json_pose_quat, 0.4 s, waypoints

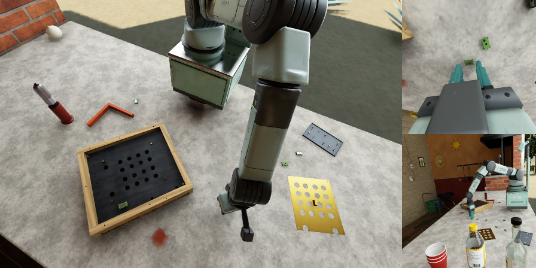R 438 297 35, 0 0 -100, -67 74 0, 33. Camera 604 231 644, -51 -19 -84, -44 89 6
{"arm": {"position": [0.438, 0.297, 0.035], "rotation": [0.002, -0.357, 0.934, 0.001], "gripper": 0.033}}

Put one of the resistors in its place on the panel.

{"arm": {"position": [0.436, 0.296, 0.011], "rotation": [0.001, -0.347, 0.938, 0.001]}}
